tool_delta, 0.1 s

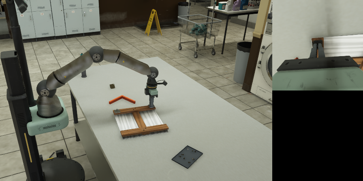R 105 869 1517, 0 100 0, 26 0 -96, 5. Base. Camera 919, 0 45 89, 100 0 0

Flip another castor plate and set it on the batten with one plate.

R500501505500500500496
